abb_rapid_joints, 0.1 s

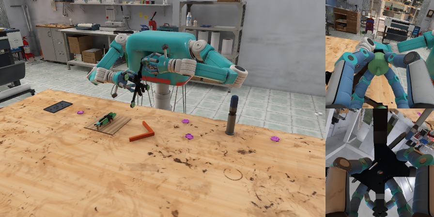R joints 55 20 -37 86 -69 40 49, 499 98 259, 4 100 -1, -97 4 24, 36, tips 0 -25 122, 41 0 123, 0 24 123, -39 0 123. L joints 49 62 -33 108 -27 45 -100, 442 123 349, 0 -100 1, -55 0 83, 22, tips 0 18 122, 18 0 122, 0 -18 122, -16 0 121. Torso joints 382. Base. Camera 1402 661 635, -81 -38 -44, -43 91 0
T_ROB_R: MoveAbsJ [54.7,19.6,-37.4,85.9,-69.1,39.8,48.8], vmax, fine, tool0;
T_ROB_R: g_MoveTo 35.8;
T_ROB_R: Set_thumb [0.0,-25.1,122.5];
T_ROB_R: Set_index [41.4,0.0,123.2];
T_ROB_R: Set_middle [0.0,24.1,123.0];
T_ROB_R: Set_ring [-38.7,0.0,122.9];
T_ROB_L: MoveAbsJ [49.0,62.4,-32.5,108.1,-27.3,45.2,-100.1], vmax, fine, tool0;
T_ROB_L: g_MoveTo 22.0;
T_ROB_L: Set_thumb [0.0,17.8,122.4];
T_ROB_L: Set_index [18.5,0.0,122.1];
T_ROB_L: Set_middle [0.0,-17.6,121.6];
T_ROB_L: Set_ring [-15.7,0.0,121.4];
Set_torso [381.9];
Set_base [0.0,0.0,0.0];

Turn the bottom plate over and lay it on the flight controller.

T_ROB_R: g_MoveTo 21.2;
T_ROB_R: Set_thumb [0.0,-14.0,118.0];
T_ROB_R: Set_index [22.4,1.0,119.2];
T_ROB_R: Set_middle [0.0,4.3,114.2];
T_ROB_R: Set_ring [-20.7,1.0,117.9];
T_ROB_L: g_MoveTo 7.4;
T_ROB_L: Set_thumb [0.5,7.3,116.9];
T_ROB_L: Set_index [3.0,0.0,112.6];
T_ROB_L: Set_middle [1.5,-3.1,114.1];
T_ROB_L: Set_ring [-4.2,0.0,115.9];
